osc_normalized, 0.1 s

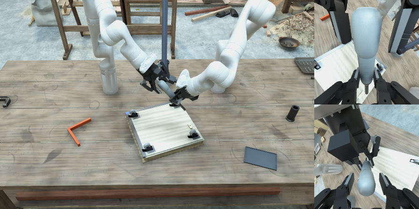R 400 -25 1071, 3 60 -80, 64 -63 -44, 58. L 404 33 1005, -47 -47 -75, -87 41 29, 29. Camera 1311 -56 1812, -73 1 -69, 1 100 0

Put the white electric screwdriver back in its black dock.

[0.000, -0.013, 0.016, 0.000, 0.000, 0.000, -0.37, 0.000, 0.000, 0.000, 0.000, 0.000, 0.000, 0.55]
